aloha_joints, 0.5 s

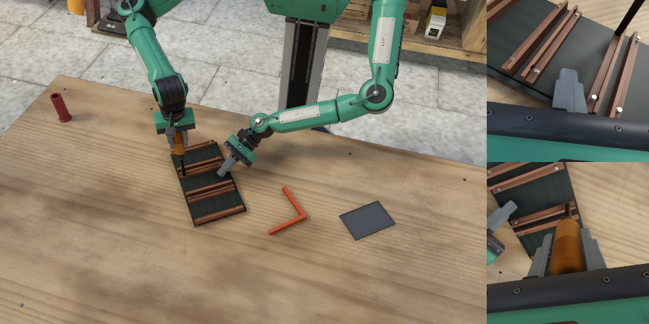R joints 66 38 -74 83 -109 88 12, 659 -247 183, 1 1 -100, 51 -86 0, 33. L joints 50 10 -98 77 -14 -41 -94, 615 -129 30, 72 -46 -51, -54 -84 0, 0. Torso joints 736. Base. Camera 1411 192 1122, -61 -19 -77, -30 95 0
[0.868, 0.170, -1.706, 1.347, -0.246, -0.721, -1.634, 0.00, 1.147, 0.670, -1.284, 1.454, -1.904, 1.536, 0.211, 0.30, 0.736, 0.000, 0.000, 0.000]

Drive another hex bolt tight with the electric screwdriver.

[0.868, 0.163, -1.716, 1.327, -0.221, -0.714, -1.643, 0.03, 1.151, 0.670, -1.283, 1.450, -1.896, 1.545, 0.208, 0.21, 0.735, 0.000, 0.000, 0.000]
